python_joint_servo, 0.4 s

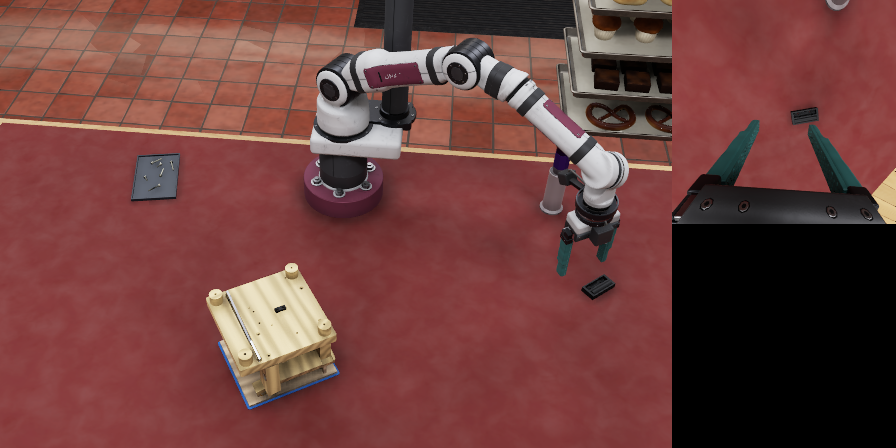R joints -59 56 60 -14 77 7, 245 468 97, -11 5 -99, -45 89 9, 71. Camera 1340 169 1224, -71 -10 -70, -13 99 -1
arm.servo_j([-1.033, 0.980, 1.041, -0.244, 1.344, 0.123])
arm.gripper.move(0.071)

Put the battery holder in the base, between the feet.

arm.servo_j([-1.160, 1.220, 0.738, -0.389, 1.401, 0.058])
